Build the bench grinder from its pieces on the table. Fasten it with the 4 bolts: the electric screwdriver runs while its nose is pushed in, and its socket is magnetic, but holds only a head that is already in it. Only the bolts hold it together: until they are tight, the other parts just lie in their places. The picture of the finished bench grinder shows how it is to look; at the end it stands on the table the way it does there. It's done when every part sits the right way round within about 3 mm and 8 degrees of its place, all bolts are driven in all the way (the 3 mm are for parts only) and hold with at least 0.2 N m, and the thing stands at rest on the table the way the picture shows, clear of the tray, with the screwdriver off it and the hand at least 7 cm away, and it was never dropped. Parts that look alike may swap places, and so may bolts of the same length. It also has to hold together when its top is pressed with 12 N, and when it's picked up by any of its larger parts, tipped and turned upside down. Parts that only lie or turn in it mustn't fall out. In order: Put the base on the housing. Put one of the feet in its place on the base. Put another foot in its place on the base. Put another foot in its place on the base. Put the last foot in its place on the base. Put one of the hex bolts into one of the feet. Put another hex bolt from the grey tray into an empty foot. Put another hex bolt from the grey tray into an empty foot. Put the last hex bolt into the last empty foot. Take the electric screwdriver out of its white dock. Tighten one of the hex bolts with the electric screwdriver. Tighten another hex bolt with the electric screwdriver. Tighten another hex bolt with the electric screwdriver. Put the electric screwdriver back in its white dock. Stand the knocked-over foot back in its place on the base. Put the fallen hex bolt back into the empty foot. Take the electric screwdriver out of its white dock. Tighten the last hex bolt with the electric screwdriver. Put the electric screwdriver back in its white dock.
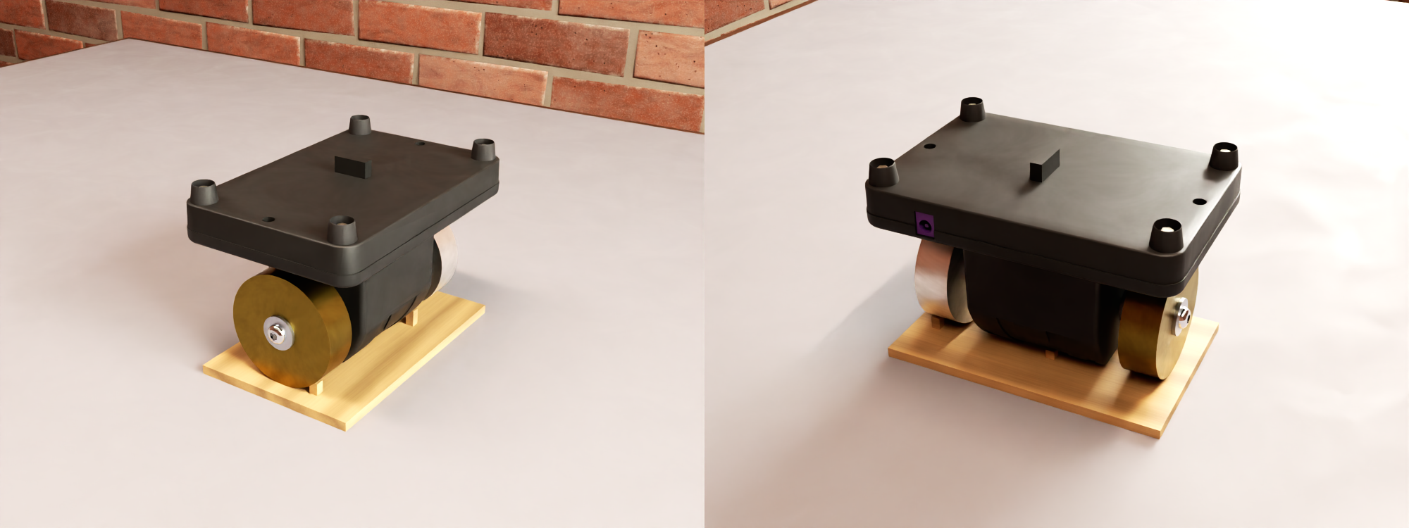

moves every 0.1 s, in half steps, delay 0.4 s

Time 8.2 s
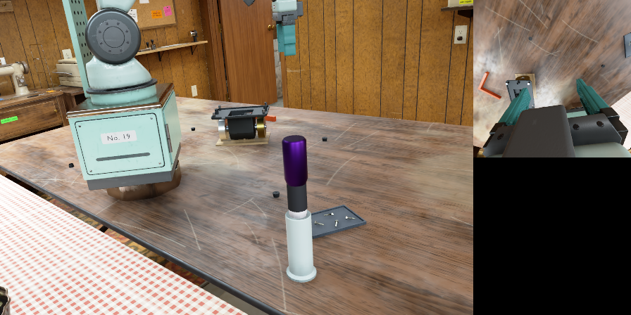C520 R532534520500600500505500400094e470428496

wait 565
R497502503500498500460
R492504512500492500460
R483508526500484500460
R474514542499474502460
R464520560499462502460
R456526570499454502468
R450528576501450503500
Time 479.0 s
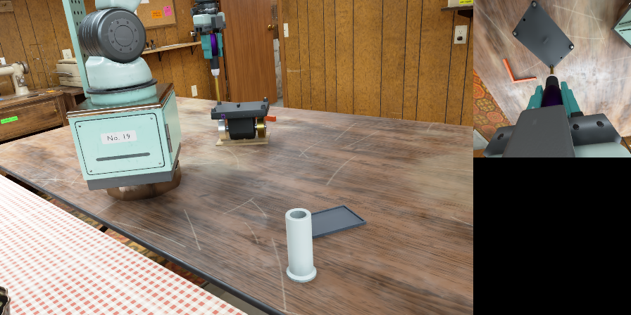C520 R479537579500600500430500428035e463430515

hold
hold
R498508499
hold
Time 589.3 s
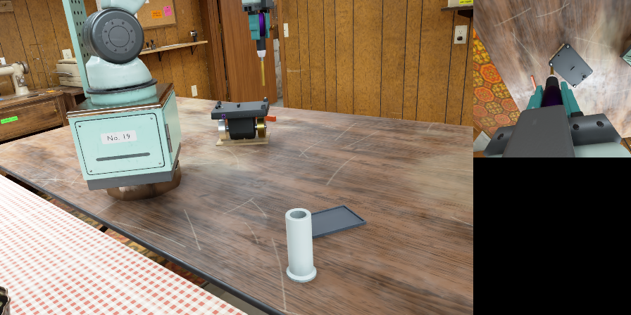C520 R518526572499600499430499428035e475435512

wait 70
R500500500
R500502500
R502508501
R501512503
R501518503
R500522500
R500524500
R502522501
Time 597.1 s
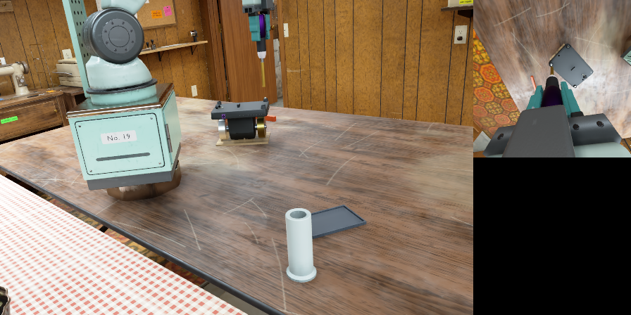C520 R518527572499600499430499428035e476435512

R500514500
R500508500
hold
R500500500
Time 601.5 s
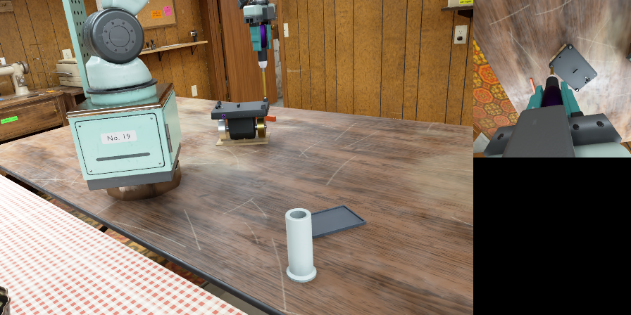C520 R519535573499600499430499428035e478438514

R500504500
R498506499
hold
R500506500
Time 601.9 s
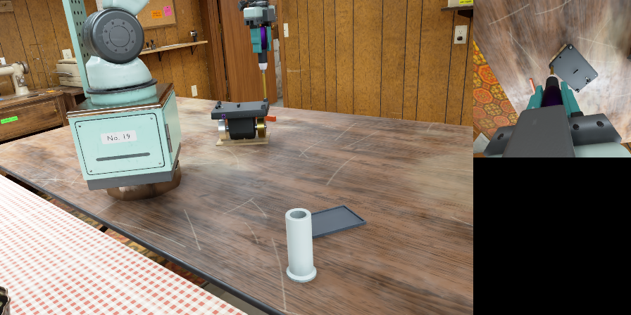C520 R519536573499600499430499428035e478438514

hold
hold
hold
hold
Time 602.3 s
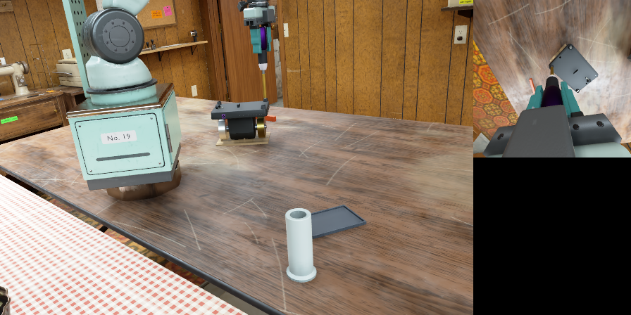C520 R518537573499600499430499428035e478438514

hold
hold
hold
hold
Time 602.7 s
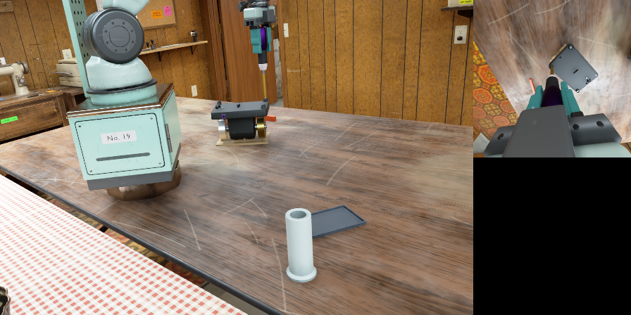C520 R518537573499600499430499428035e478438514

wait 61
R500506500
R500508500
hold
hold
R500506500500500500500
hold
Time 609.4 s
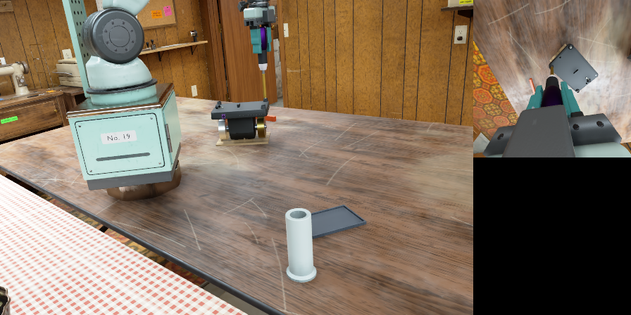C520 R518537573499600499430499428035e478438514

hold
R500508500
hold
hold
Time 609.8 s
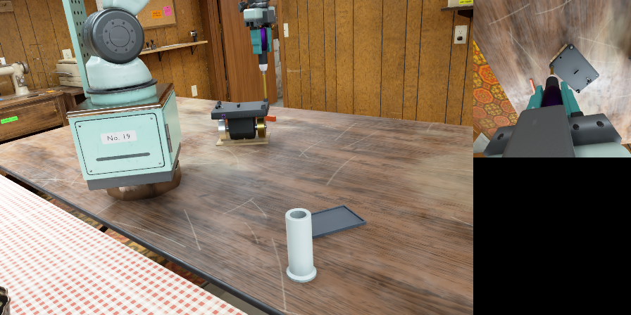C520 R519537573500600500430500428035e478438515

hold
hold
R501508498
hold
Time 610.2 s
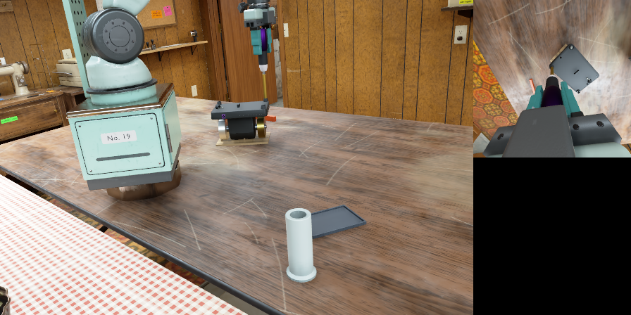C520 R519538573500600500430499428035e479438515

hold
R500508500
hold
hold
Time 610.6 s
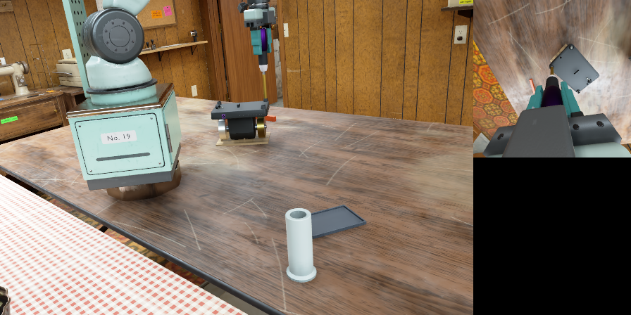C520 R519538573500600500430499428035e479438515

R500506500
hold
hold
hold
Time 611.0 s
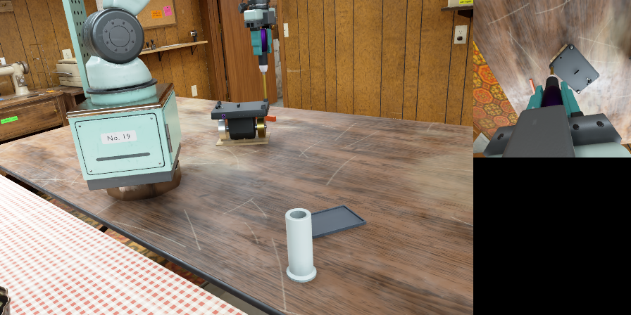C520 R519538573500600500430499428035e479439515

R502508501
hold
hold
hold
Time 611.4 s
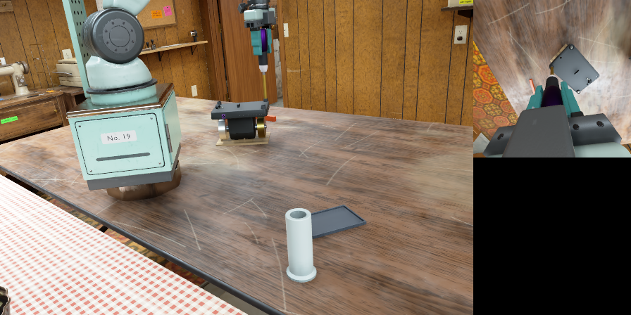C520 R519538573500600499430499428035e479439515

hold
R502508501
hold
hold
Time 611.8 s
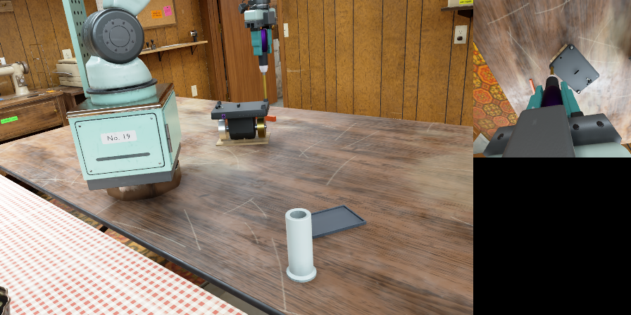C520 R519538573499600499430499428035e479439515

hold
R500508500
hold
hold
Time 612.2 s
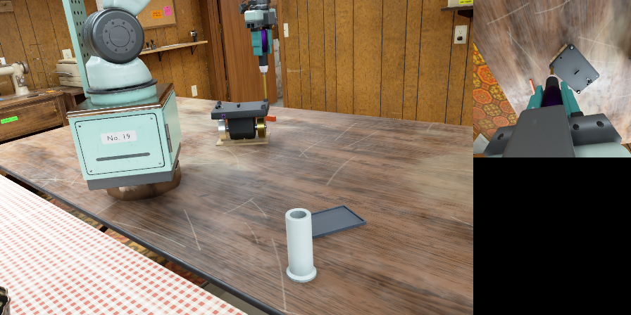C520 R519538573499600499430499428035e479439515

hold
R500508500
hold
hold
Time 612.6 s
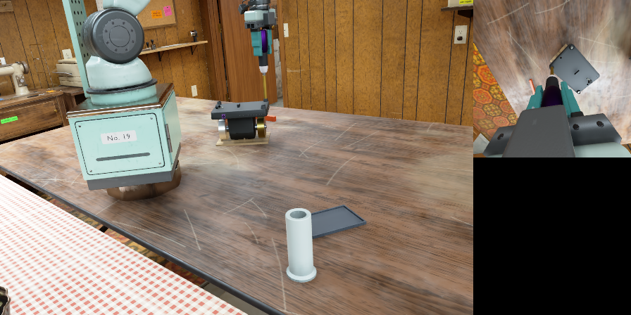C520 R519539573499600499430499428035e479439515

hold
hold
hold
hold
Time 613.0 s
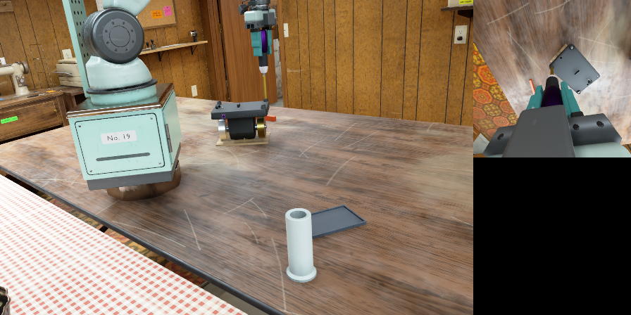C520 R519539573499600499430499428035e479439515

hold
R500508500
hold
R500508500
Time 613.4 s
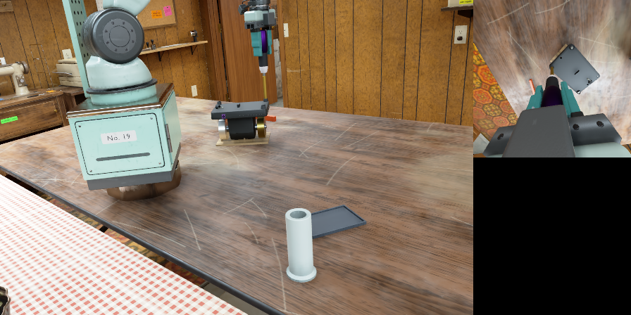C520 R519539573499600499430499428035e479439515

hold
hold
hold
hold
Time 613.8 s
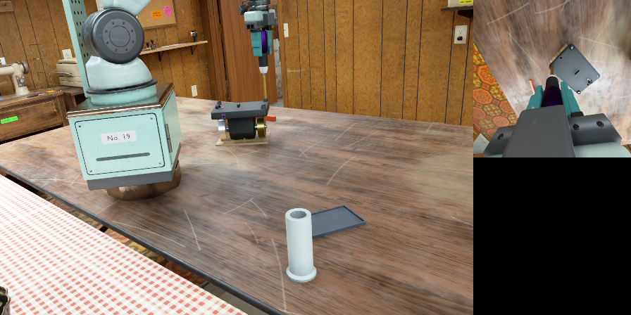C520 R519539573499600499430499428035e479439515

R501508498
hold
hold
hold
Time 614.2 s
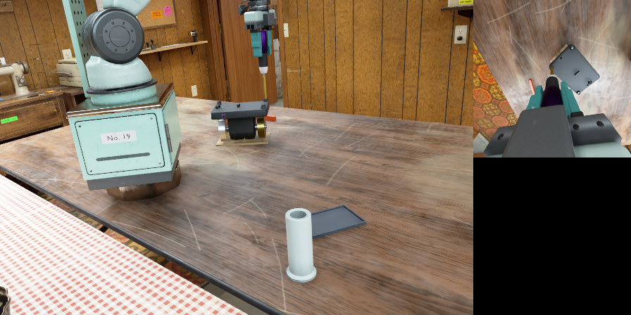C520 R519539573500600499431499428035e479439515

hold
hold
hold
hold
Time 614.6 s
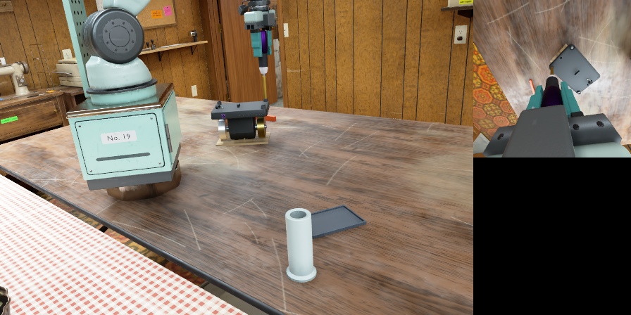C520 R519539573499600500430499428035e479439515

hold
hold
hold
hold
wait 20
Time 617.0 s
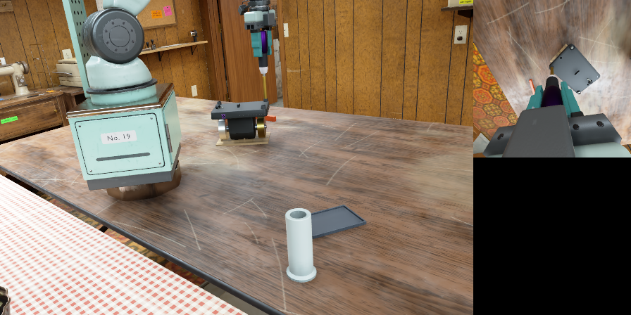C520 R519539573499600500430499428035e479439515

hold
hold
hold
hold
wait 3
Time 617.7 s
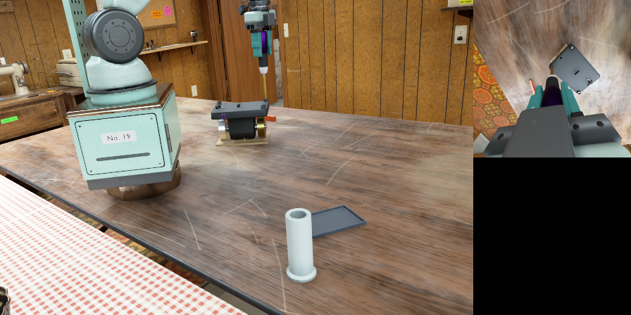C520 R519539573499600500430499428035e479439515

hold
hold
hold
hold
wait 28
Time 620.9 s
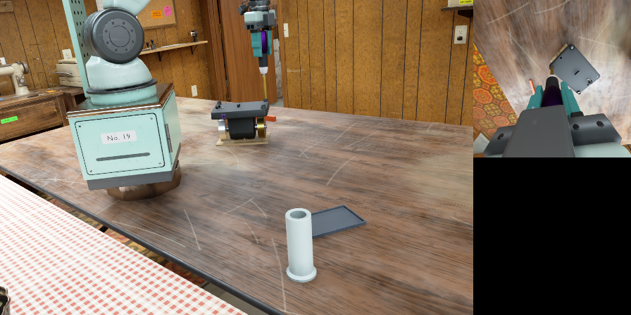C520 R519539573499600500430499428035e479439515

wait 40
R500506500
R500504500
R500500500
R502496501
R502492501
R502484501
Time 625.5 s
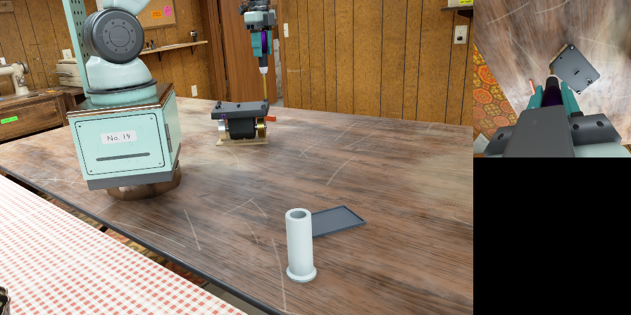C520 R519539573499600499430499428035e479439515

R503472499
R501466496
R497470482500506500500
R498478453500516500500
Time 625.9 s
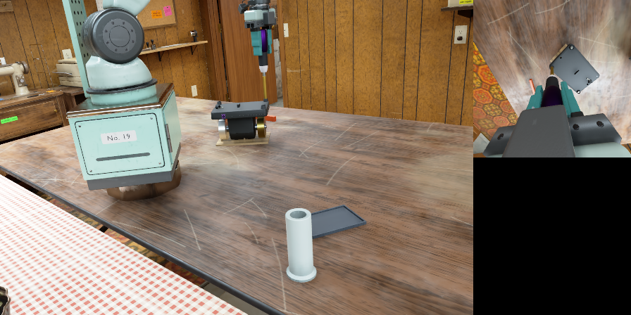C520 R519538573499600499430499428035e479439515

R499488424500524500500
R498494409500528500500
R497496405500530500500
R496496400499532502500
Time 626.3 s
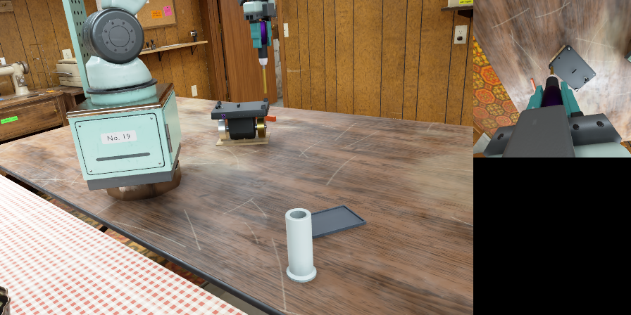C520 R519532570500600500428500431035e476436513

R495496398499532502500
R496496400498532499500
R498496403498532499500
R498498403500530500500
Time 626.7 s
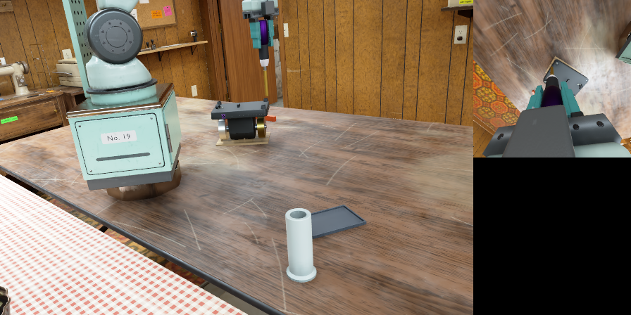C520 R518531550500600500415500448035e470429503

R498500403499530502500
R498500401499532502500
R501498399498532499500
R499498399498532499500
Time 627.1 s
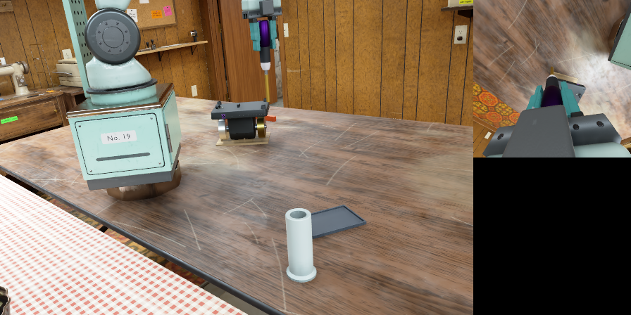C520 R518531528500600500404500470035e463424494

R496498400500532500500
R496498400500530500500
R498498401500530500500
R499496399500532500500
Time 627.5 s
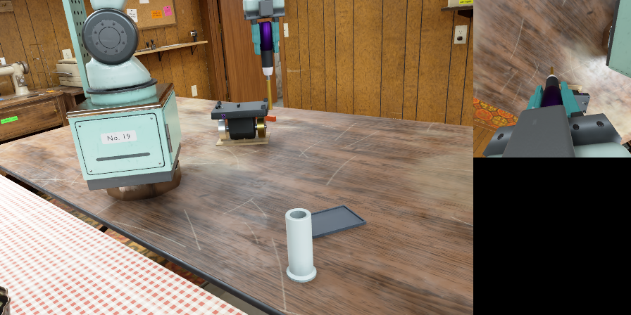C520 R518531506500600500400500494035e457422488

R498496401498532499500
R496498400497532501500
R498498403499530502500
R500498401500532500500
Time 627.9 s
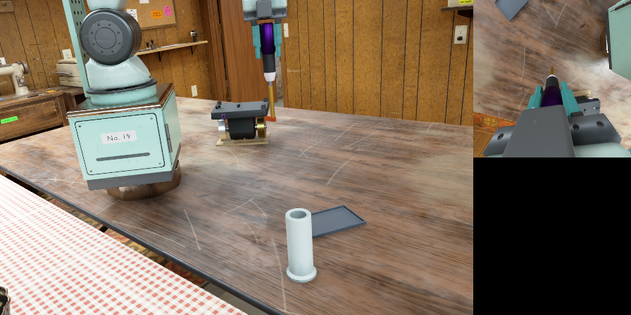C520 R518531484500600501402499518035e454421483

R502498402498532499500e514506469
R500498397498532499500
R502498398500530500500
R502498402500530500500
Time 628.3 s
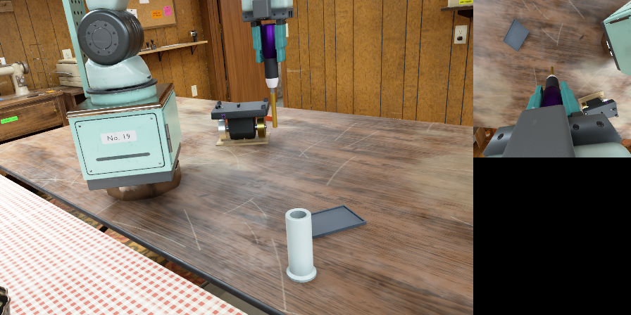C520 R517530462499600501409499541035e455421478

R501498399500532500500
R500498403498532499500
R496498400498532499500
R496498400500530500500
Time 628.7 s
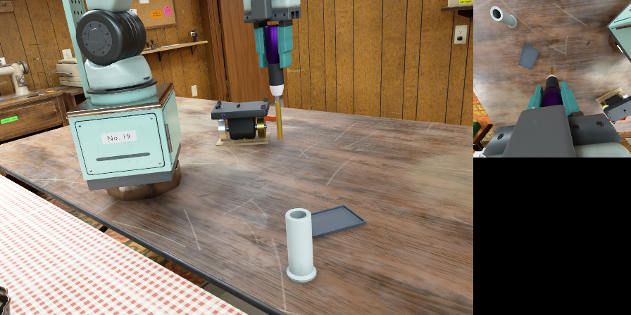C520 R518530440499600501421499561035e459423472

R497498405500530500500
R498498403498532499500
R497500405498532499500
R497500405500530500500
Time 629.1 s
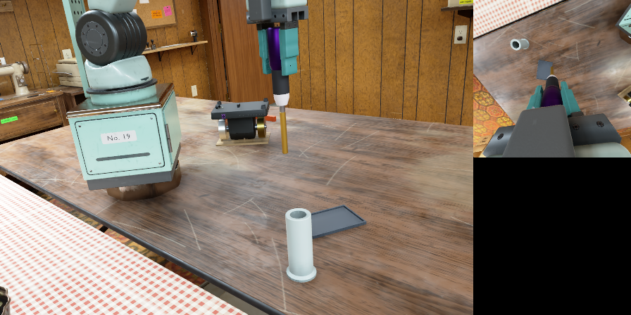C520 R517530418500600501438499579035e466426464

R498502407500528500500
R500510429498522499500
R501520452498516499500
R501524477
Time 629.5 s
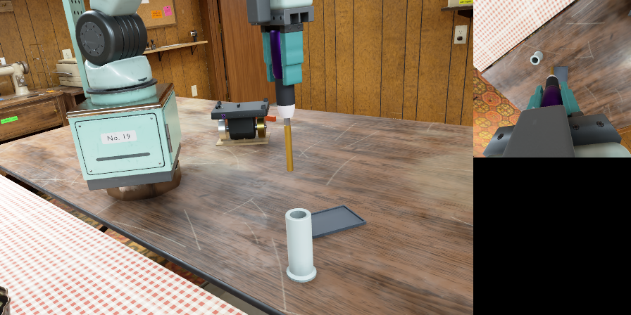C520 R517530397500600501459499591035e472432455

R500520494
R500508500
hold
hold
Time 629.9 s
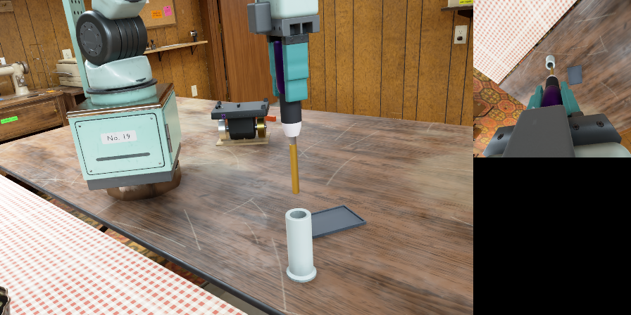C520 R517534383500600501473499596035e477439446

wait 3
R500502500
R500508500
R500518500
R500528500
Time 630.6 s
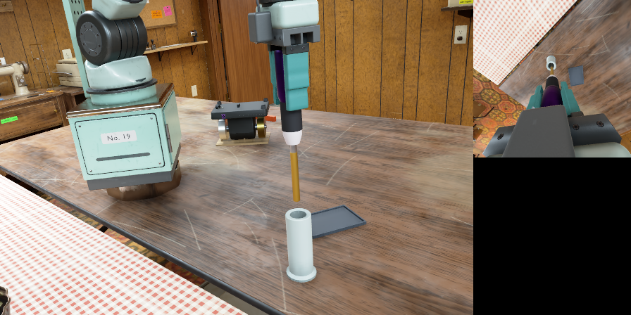C520 R517536383500600500473500596035e478440445

R500542500
R501554498
R501562498
R500566500
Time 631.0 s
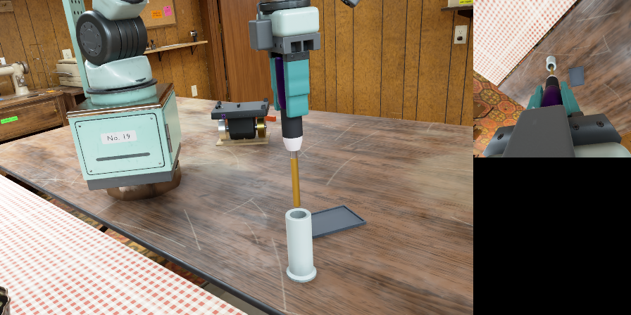C520 R517539383500600500473500596035e479441444

R499566502e514528475
R499564502
R498556499
R500534500
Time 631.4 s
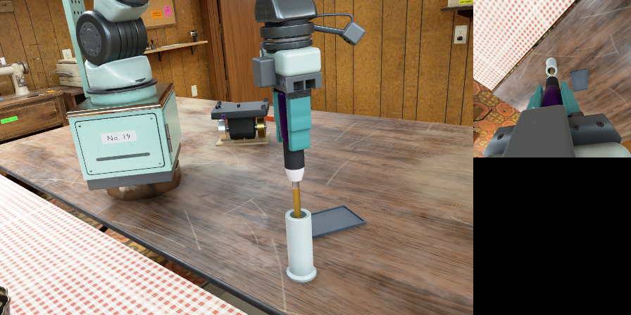C520 R517552383500600500473500596035e483446441

R500518500
R502508501
R500506500502500501525
hold
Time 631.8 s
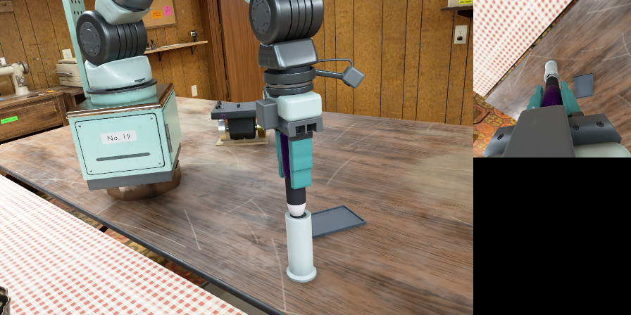C520 R517565383500600500473500596035e486452436

hold
hold
hold
hold
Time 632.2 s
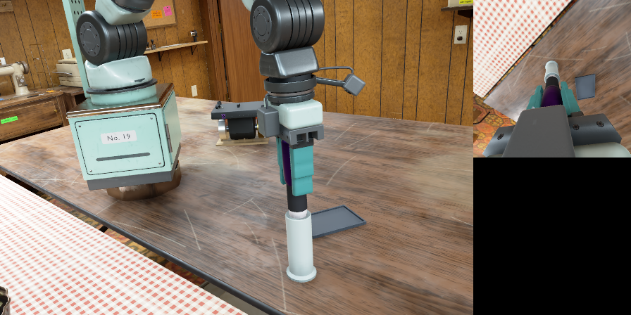C520 R517567383500600500473500596038e487453435

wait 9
R500494500
R500486500
R499472502
R499458502
R502442501
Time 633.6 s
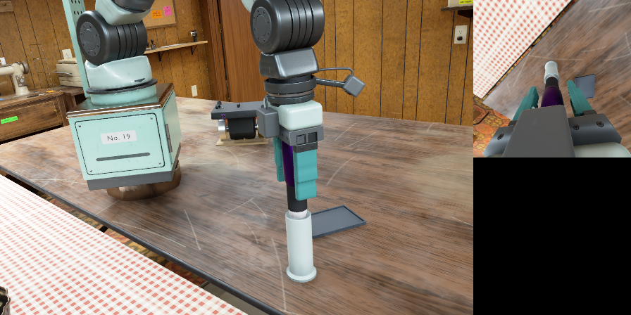C520 R517567383500600501473499596060e487454435

R502430501
R500424500
R500420500
R500422500
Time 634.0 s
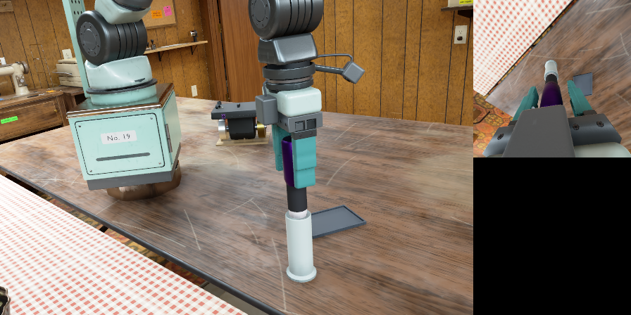C520 R517561383500600501473499596060e485450437

R498424499
R499434497
R500454500
R500478500
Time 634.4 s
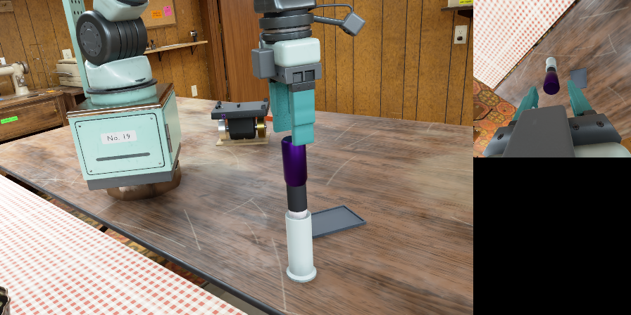C520 R517547383500600501473499596060e481443442

hold
hold
hold
hold
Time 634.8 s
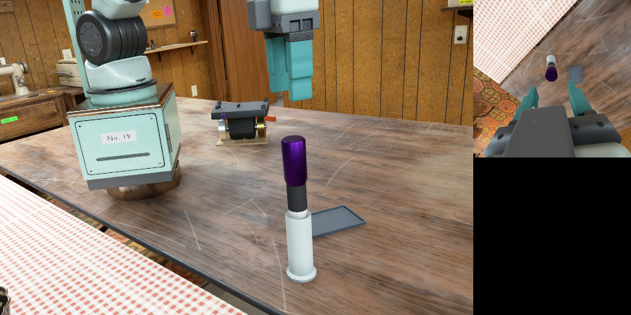C520 R517531383500600501473499596060e477439446

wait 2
R501500503500498500500
R506500508500494500500
R513500517500486500500
R523500526500478500500
R532500538501470498500
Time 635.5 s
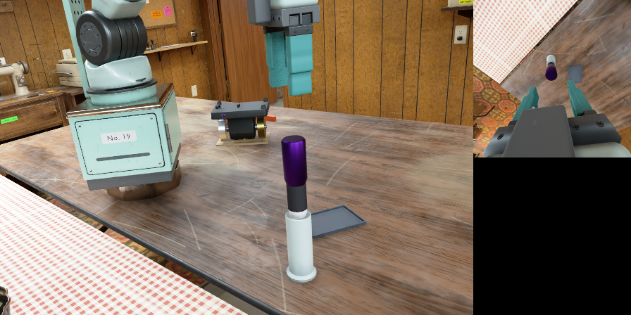C520 R517530383500600501472499596060e477439446

R539500548501462498500
R544498560501454498500e510494528
R548498572503446499500
R551500584503438497500e511492537
